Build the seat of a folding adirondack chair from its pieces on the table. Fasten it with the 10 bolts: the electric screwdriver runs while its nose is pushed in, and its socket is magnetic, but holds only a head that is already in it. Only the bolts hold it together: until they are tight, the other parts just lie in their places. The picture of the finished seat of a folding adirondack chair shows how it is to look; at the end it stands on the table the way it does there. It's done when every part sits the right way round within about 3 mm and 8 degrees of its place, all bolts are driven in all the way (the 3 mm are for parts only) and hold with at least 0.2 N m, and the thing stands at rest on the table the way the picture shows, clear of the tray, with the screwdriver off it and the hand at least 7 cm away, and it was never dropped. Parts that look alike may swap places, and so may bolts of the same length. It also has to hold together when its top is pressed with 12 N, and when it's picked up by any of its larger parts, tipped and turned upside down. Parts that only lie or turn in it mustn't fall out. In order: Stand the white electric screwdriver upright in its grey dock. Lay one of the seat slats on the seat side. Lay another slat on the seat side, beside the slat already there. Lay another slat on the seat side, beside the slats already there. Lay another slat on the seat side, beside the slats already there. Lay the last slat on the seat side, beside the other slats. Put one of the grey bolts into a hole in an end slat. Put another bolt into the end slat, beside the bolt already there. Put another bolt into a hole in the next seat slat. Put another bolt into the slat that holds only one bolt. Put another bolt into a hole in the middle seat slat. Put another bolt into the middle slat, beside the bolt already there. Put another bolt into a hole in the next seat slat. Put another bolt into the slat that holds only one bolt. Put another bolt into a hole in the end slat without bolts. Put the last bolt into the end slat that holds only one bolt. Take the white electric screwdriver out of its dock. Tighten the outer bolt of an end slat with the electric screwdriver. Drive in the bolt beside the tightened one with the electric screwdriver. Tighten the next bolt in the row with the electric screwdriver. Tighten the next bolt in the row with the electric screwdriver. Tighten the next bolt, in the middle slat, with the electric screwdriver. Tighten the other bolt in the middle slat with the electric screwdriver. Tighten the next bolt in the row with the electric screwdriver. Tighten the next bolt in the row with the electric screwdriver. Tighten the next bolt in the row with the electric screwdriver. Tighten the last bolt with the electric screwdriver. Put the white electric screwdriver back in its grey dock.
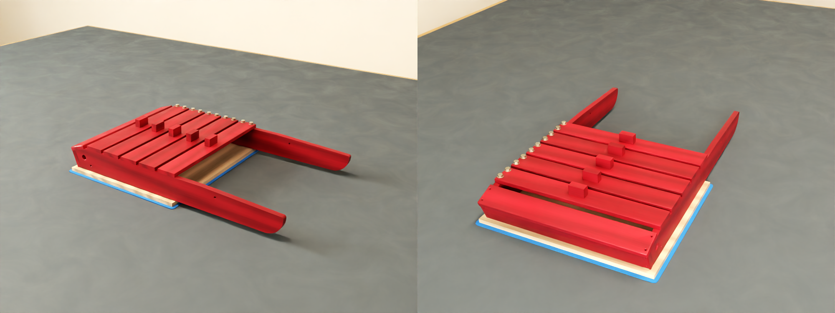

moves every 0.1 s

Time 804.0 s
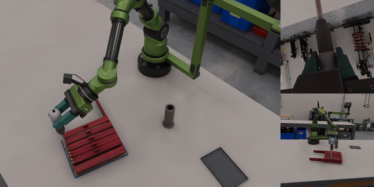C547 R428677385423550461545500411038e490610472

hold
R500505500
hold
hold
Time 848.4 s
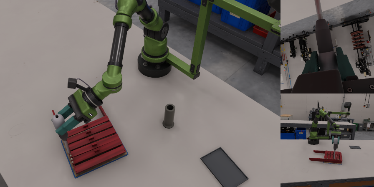C547 R432676379422548460545499411038e491612469

R499501499501492500500
R499502499501489500500
R499502500501499500500
R499502501500511501500
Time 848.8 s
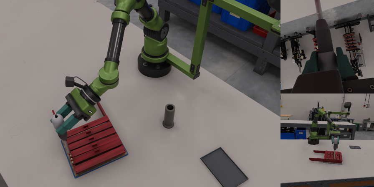C547 R432675378426549454552499415038e490611471

R499502501500518501500
R499502501500516500500
R500503501500502500500
R501503502500488500500e493493514
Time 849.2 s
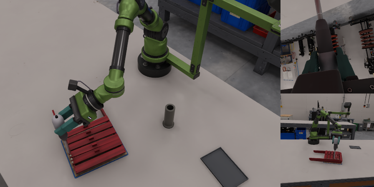C547 R432676378419549467538500407038e492614466

R500502501500482500500
R499502501501485500500
R497502501501499500500
R497502501501510500500
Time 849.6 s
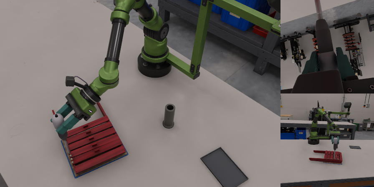C547 R432675378426549453553498415038e490611472

R498502501501509501500
R499502501
R499504501501501501500
R499505501
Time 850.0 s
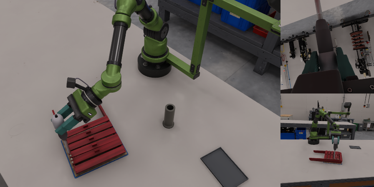C547 R432676378423549459546499411038e490612469

R499505501
R498506501
R498506501
R498506501
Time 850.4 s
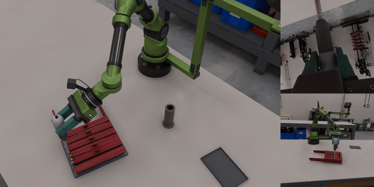C547 R432676378423549460546499411038e490612469

R499506501
hold
R499506501
hold
R498506501
hold
hold
R498507501
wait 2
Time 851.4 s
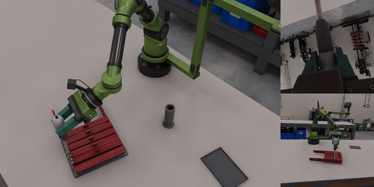C547 R432676378423549460546499411038e490612469

R499507501
R499508501
hold
hold
hold
hold
R498509501
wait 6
R499510501
hold
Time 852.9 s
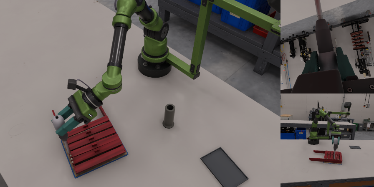C547 R432676378422548460546499411038e490612468

hold
R498511501
hold
hold
hold
hold
hold
hold
R498512501
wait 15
R498511501
R498509501
R499505501
R499503501
R499501501
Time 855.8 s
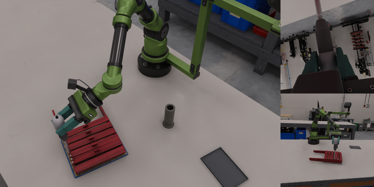C547 R432676378422548460546499411038e491612469

R498501501500494500500
R498502500500487500500
R498502499501495500500
R499502499501509501500
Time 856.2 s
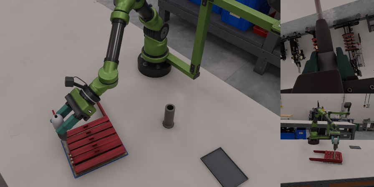C547 R432676378427549453554499416038e490611472

R500502500501517501500
R500502502500518501500
R501503502499506500500
R501503501500492500500
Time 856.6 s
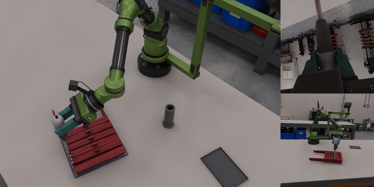C547 R432676378419548467537500407038e492614465

R500502501500484499500
R499502502500482499500
R498502503501493500500
R497502502501508501500
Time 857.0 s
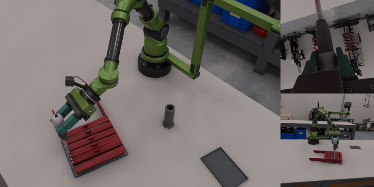C547 R432676379427548452554498416038e490610472

R499502501502511500500
R500502500501505500500
R501504501
R501505501
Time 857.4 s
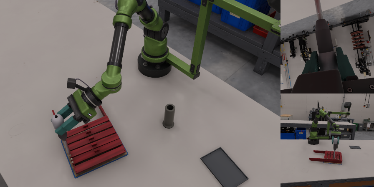C547 R431676379422548460546499411038e491612469

R501506501
R500506500
R500506500
R500506501
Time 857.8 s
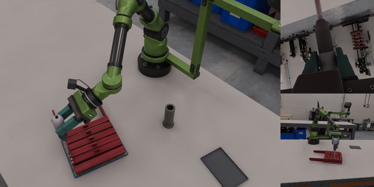C547 R432677379422548460546499411038e491612468

R500506501
R499506501
hold
hold
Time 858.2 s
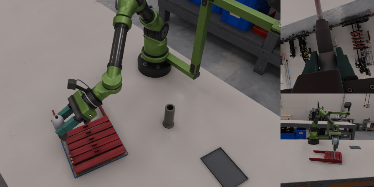C547 R431677379422548459546499411038e491612468

hold
hold
R500505500
hold
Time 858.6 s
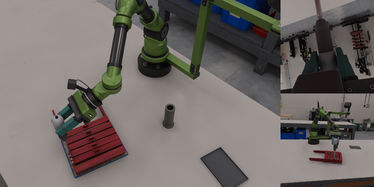C547 R431677379422548460546499411038e491612468

hold
hold
R500505501
hold
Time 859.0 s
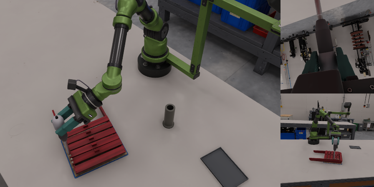C547 R431677379422548460546499411038e491612468

hold
R500506500
hold
hold
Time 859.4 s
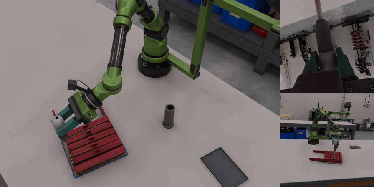C547 R432677378422548460546499411038e491612468

hold
hold
hold
R500506501
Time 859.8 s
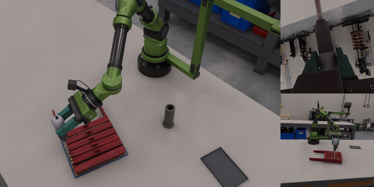C547 R431677378422548460546499411038e491612468

hold
hold
R500505500
hold
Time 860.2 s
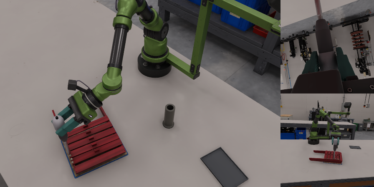C547 R431678379422548460546499411038e491612468

hold
hold
hold
hold
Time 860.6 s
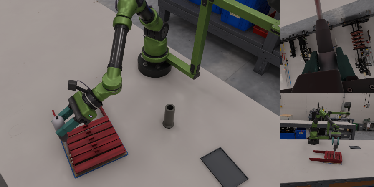C547 R431678379422548460546499411038e491612468

R500505501
R500506501
hold
hold
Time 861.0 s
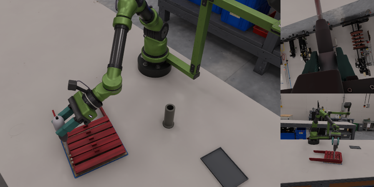C547 R432678379422548460546499411038e491612468

hold
R500505500
hold
hold
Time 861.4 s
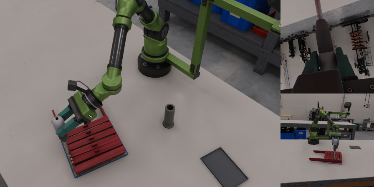C547 R431678378422548459546499411038e491612468

hold
hold
hold
hold
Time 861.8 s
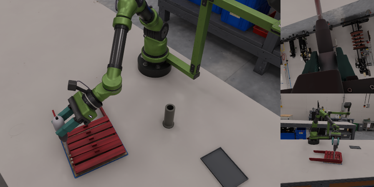C547 R431678379422548460546499411038e491612468

hold
hold
hold
hold
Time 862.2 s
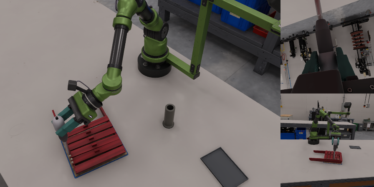C547 R431678379422548460546499411038e491612468

hold
hold
hold
hold
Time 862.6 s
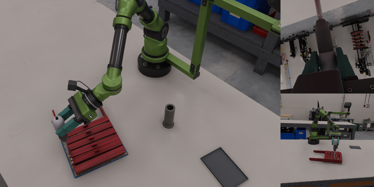C547 R431678379422548460546499411038e491612468

hold
hold
R500504500501498499500
R500502500501495499500
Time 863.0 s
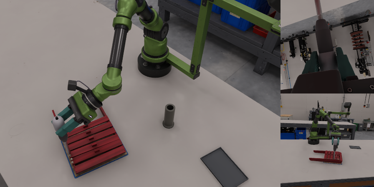C547 R431678378423548459546499411038e491612468

R501495500500498500500
R500485501500503500500
R500484500500504500500
R500489500
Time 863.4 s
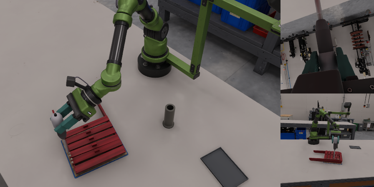C547 R431674379422548460545499411038e492611469

R500497500500500500500
hold
hold
hold
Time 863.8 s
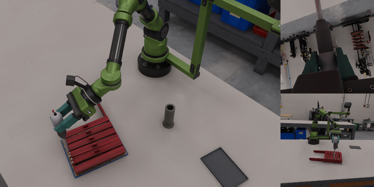C547 R431673379422549460545499411038e492611470

hold
hold
hold
hold
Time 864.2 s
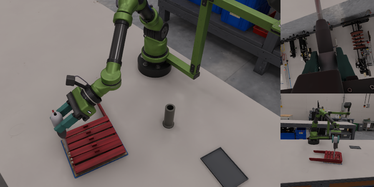C547 R431673379422549460545499411038e492611470

hold
hold
hold
hold
